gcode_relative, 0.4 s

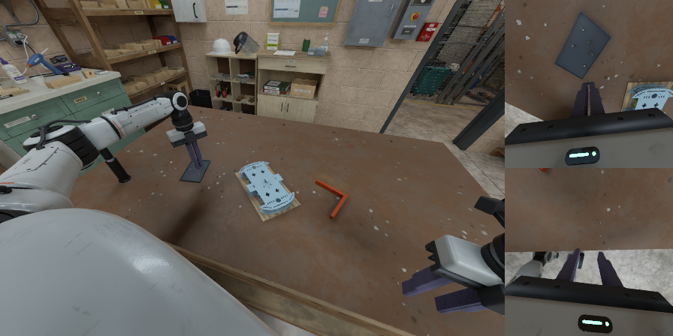R 386 -204 143, 0 0 -100, 9 -100 0, 44. L 456 516 88, -3 -15 -99, 92 -38 3, 6. Base. Head 33 43. Camera 139 45 557, 61 40 -68, 54 -84 0

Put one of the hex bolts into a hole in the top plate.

T2 G91 G1 X14.4 Y-20.1 Z10.8 A-1.8 B2.0 C27.1 S0.3
